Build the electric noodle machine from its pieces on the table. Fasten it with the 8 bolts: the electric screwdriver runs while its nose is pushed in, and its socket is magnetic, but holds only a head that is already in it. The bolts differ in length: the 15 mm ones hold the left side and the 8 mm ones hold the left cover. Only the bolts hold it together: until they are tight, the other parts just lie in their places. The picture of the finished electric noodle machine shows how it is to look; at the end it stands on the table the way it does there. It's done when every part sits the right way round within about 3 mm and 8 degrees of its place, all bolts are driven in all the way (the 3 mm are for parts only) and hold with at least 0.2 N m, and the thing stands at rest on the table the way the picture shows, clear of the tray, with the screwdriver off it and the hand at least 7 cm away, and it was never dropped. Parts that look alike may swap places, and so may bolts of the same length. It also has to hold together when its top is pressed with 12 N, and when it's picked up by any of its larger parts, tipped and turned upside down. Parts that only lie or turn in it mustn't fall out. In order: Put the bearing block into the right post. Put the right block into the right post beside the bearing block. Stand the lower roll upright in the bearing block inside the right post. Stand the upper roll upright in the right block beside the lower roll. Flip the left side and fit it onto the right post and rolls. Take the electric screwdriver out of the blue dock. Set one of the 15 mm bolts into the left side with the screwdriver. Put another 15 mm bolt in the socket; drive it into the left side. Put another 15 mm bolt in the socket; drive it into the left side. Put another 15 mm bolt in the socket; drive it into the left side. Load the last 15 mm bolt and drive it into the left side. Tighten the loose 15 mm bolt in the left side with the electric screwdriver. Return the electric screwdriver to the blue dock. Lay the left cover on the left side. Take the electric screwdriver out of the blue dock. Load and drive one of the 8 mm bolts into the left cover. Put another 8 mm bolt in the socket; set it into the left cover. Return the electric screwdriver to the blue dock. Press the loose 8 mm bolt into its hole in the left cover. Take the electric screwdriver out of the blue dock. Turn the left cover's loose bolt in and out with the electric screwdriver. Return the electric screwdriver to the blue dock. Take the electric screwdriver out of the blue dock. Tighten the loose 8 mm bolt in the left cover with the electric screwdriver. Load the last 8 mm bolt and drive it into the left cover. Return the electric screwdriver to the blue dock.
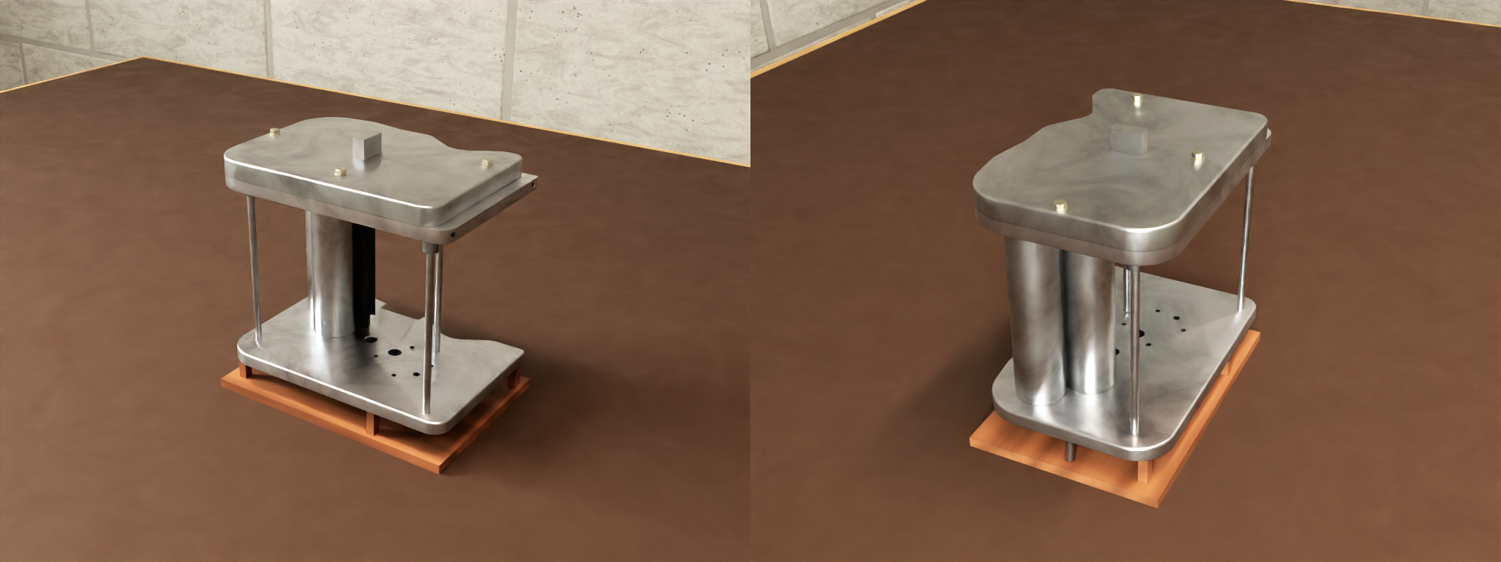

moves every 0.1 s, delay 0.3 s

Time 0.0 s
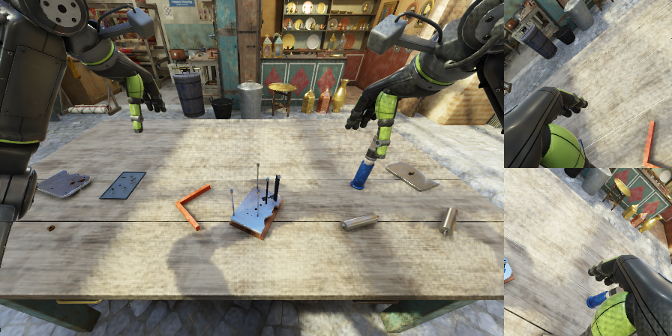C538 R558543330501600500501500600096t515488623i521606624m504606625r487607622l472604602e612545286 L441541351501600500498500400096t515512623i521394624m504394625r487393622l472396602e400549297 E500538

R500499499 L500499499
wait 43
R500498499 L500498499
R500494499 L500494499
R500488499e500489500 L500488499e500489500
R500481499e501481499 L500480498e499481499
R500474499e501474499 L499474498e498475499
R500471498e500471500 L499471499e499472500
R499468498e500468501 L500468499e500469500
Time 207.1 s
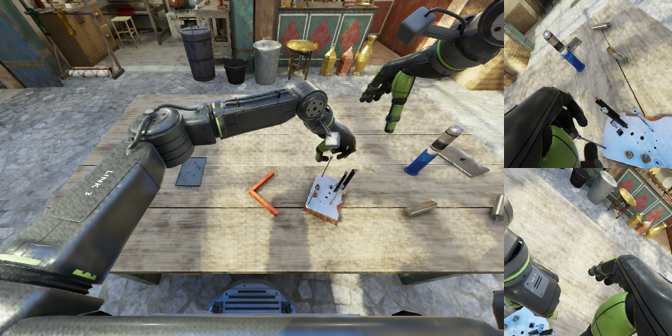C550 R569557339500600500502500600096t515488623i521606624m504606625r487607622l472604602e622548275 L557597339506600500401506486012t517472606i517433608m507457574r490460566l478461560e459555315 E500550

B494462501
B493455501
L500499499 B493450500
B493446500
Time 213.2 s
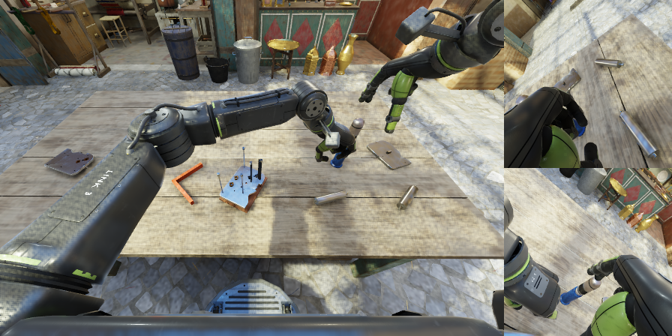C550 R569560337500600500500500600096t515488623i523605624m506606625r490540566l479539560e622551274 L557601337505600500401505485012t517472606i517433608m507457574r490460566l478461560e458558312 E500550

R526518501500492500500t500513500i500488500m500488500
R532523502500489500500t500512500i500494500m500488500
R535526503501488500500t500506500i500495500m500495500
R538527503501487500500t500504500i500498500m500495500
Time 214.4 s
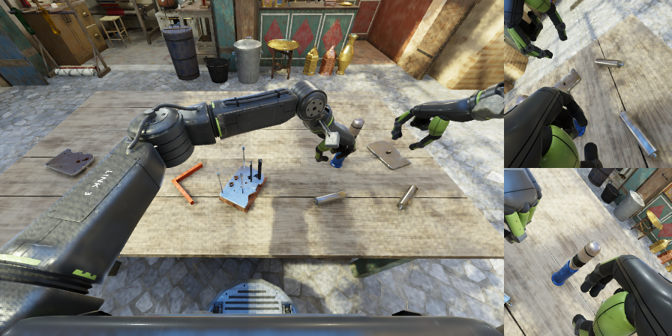C550 R608588341500600500457500590038t515523624i523575625m506576625r490540565l479539559e631558248 L557600337505600500401505485012t517472606i517433608m507457574r490460566l478461560e458558312 E500550

R537527501500487499500
R533523501500489499500
R527517502500491499500e494506520
R519511501500493499500
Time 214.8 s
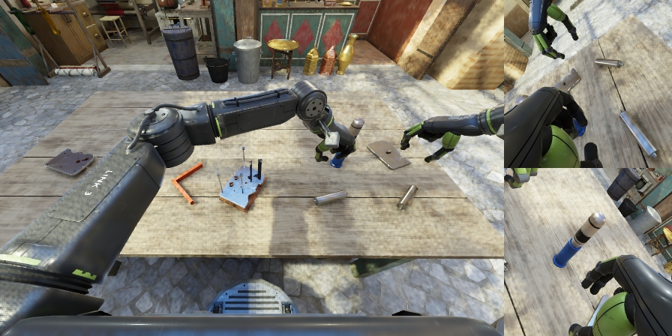C550 R623599342499600500443499582049t515515624i524579625m506579625r490540566l479539560e631560250 L557601337505600500401505485012t517472606i517433608m507457574r490460566l478461560e458558312 E500550

R511506500501495499500
R504503499
hold
hold
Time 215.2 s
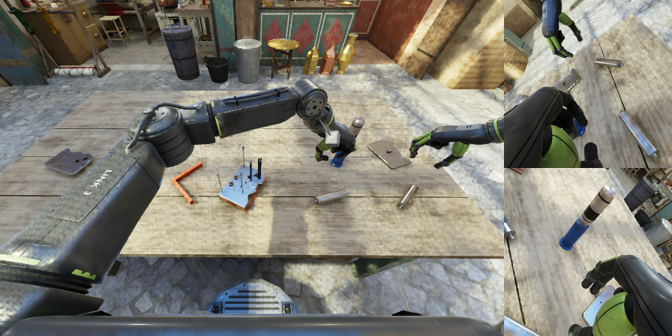C550 R640604347500600500433500574050t515514624i524579625m506579625r490540566l479539560e633559262 L562597341505600500401505486012t517472606i517433608m507457574r490460566l478461560e462555317 E500550

hold
hold
hold
hold
hold
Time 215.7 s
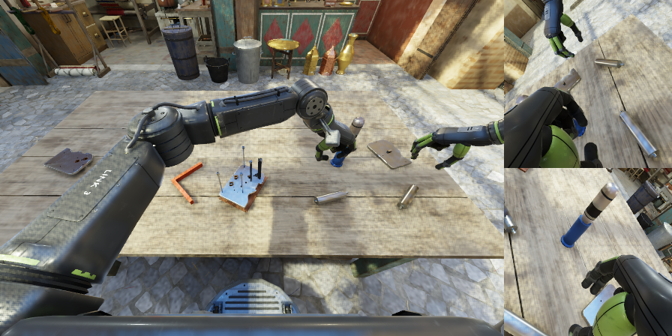C550 R641605347500600501431500572050t515514624i524579625m506579625r490540566l479539560e633560263 L562597341505600500401505486012t517472606i517433608m507457574r490460566l478461560e462555317 E500550

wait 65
R498500498
R498504495
R499510490500501500500
R499518485499502500500
R499525482500502500500
R499532479500502500500
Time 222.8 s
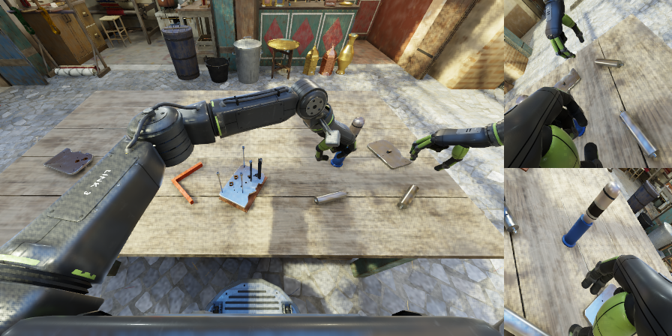C550 R641607346500600501431500573050t515514624i524579625m506579625r490540566l479539560e633560262 L562597341505600500401505486012t517472606i517433608m507457574r490460566l478461560e463555317 E500550

R499533479500503500500
R499531482
R498526486500502500500
R498522491
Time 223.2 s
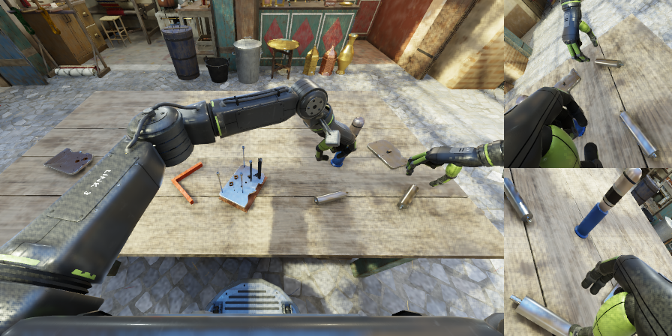C550 R641619338500600500434500575050t515514624i524579625m506579625r490540566l479539560e635560254 L562597341505600500401505486012t517472606i517433608m507457574r490460566l478461560e463555317 E500550

R499517495
R499514498
R498511499
R498509500
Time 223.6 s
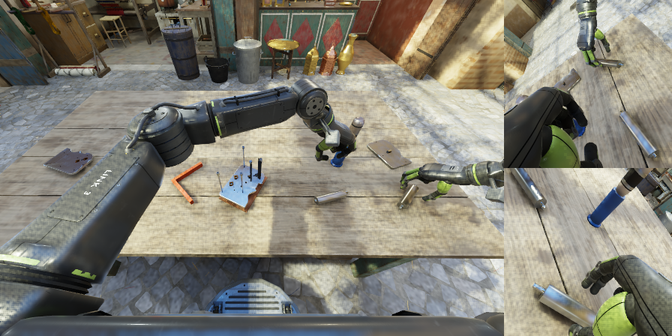C550 R641630333500600500435500576050t515514624i524579625m506579625r490540566l479539560e636560250 L562597342505600500401505486012t517472606i517433608m507457574r490460566l478461560e463555317 E500550

R498507499
R498505499
R498502499
hold
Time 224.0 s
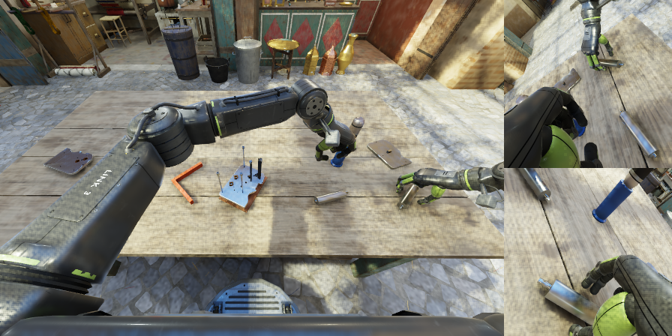C550 R641635333500600500435500576050t515514624i524579625m506579625r490540566l479539560e635562251 L562597341505600500401505486012t517472606i517433608m507457574r490460566l478461560e463555317 E500550

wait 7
R499499500
R500500500
R500500501t500505500i500495500m500495500
R500499500
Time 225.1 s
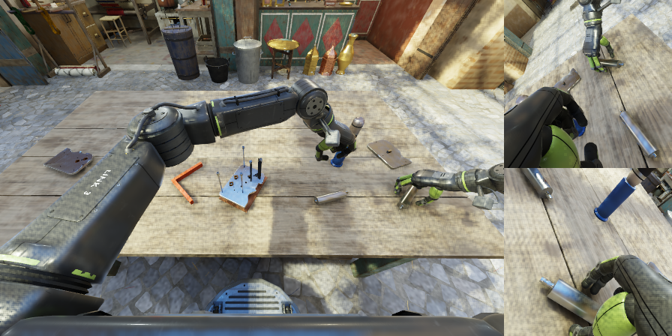C550 R640637333500600500435500576050t515514624i524579625m506579625r490540566l479539560e635563251 L562597341505600500401505486012t517472606i517433608m507457574r490460566l478461560e463555317 E500550

Rt500505500i500495500m500495500
Rt500504500i500495500m500495500
Rt500504500i500495500m500495500
Ri500495500m500495500
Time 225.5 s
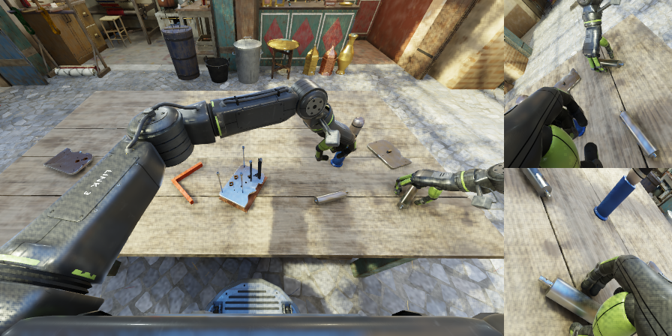C550 R641637334500600500435500576043t515518624i524576625m506575625r490540566l479539560e635563252 L562597341505600500401505486012t517472606i517433608m507457574r490460566l478461560e463555317 E500550

Rt500504500i500495500m500495500
Rt500504500i500495500m500495500
Rt500504500i500495500m500495500
Rt500504500i500495500m500495500
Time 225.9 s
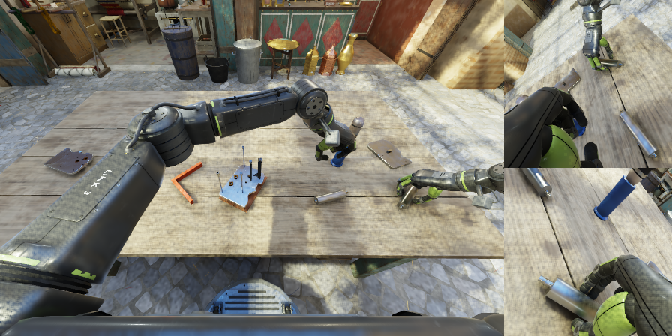C550 R641637334500600500435500576033t515522624i524570625m506569625r490540566l479539560e635563252 L562597341505600500401505486012t517472606i517433608m507457574r490460566l478461560e463555317 E500550

Rt500499500i500497500m500499500
Rt500508498i499497499m500497498r500500499l500500499
Rt501517495i499493497m500493496r500500497l500500497
Rt502524492i499490496m500489495l501500497
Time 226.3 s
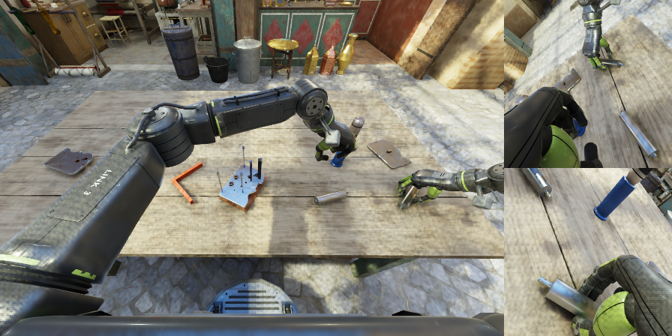C550 R641637334500600500435500576025t515525625i524565626m506565626r490540566l479539560e635563252 L562597341505600500401505486012t517472606i517433608m507457574r490460566l478461560e463555317 E500550

Rt502523493r500500497
Ri498489497r500500497l501501498
Rr500500497l501500498
Rr500500497l500500498
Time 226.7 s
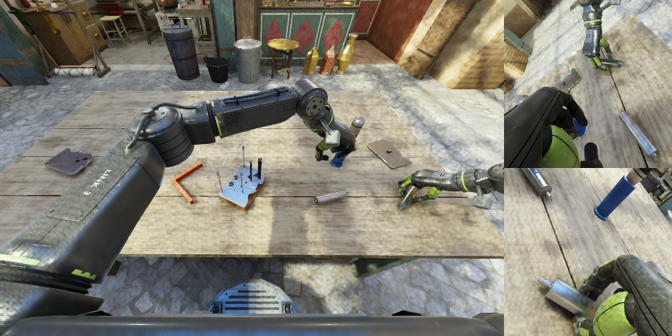C550 R641637334500600500435500576022t515527624i524564625m507564625r490540563l479539557e635563252 L562597341505600500401505486012t517472606i517433608m507457574r490460566l478461560e463555317 E500550

Rr500500497l500500498
Rl500500498
Rr500501498l500501498
Rr500501498l500501498
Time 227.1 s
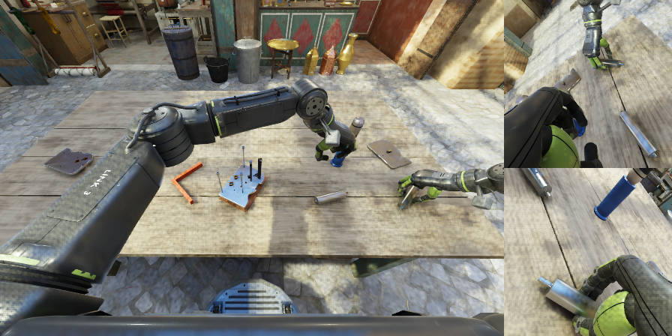C550 R641637334500600500435500576022t515527624i523564625m507564625r491540560l479540554e635563252 L562597341505600500401505486012t517472606i517433608m507457574r490460566l478461560e462555317 E500550

hold
Rr499501499l500501499
hold
Rr499501499 Lt500501501i500500501m500500501
Rr500502499 Lt501505507i500494509m499500509
Lt501517516i500480517m498491530
Lt500527517i502468515m499463546
Lt499531510i506470506m500440540
